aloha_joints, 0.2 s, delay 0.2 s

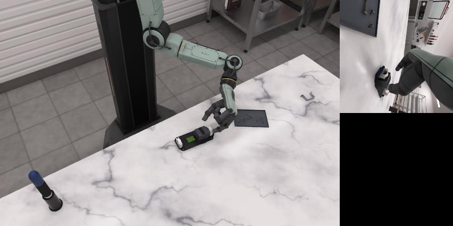R joints -41 2 80 -64 -87 30, 488 69 68, -2 -83 -56, 100 -3 2, 32, tips 19 21 148, 20 92 150, 8 52 90, -13 49 79. Torso joints 744. Camera 1016 -461 996, -55 34 -76, 53 85 0
[-0.718, 0.032, 1.404, -1.124, -1.519, 0.521, 0.28, 0.019, 0.021, 0.148, 0.020, 0.092, 0.150, 0.008, 0.052, 0.090, -0.013, 0.049, 0.079, 0.744]

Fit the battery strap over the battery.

[-0.857, 0.073, 1.454, -1.109, -1.499, 0.407, 0.33, 0.019, 0.017, 0.148, 0.020, 0.095, 0.150, 0.008, 0.052, 0.090, -0.013, 0.049, 0.079, 0.744]
